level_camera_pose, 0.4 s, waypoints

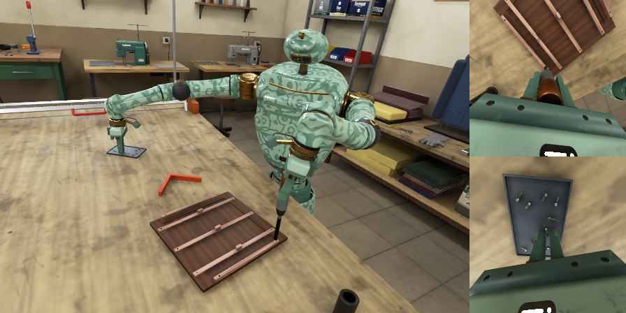R -470 582 1139, 0 100 0, 13 0 -99, 10. L 161 405 614, -20 98 5, 23 0 97, 30. Base. Camera 598, 4 45 89, 100 -8 0
R382646535500600500513500401010 L540601403480598505523500597030 B500500500

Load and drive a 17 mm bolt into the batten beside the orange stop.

L540602404480598505523500597000
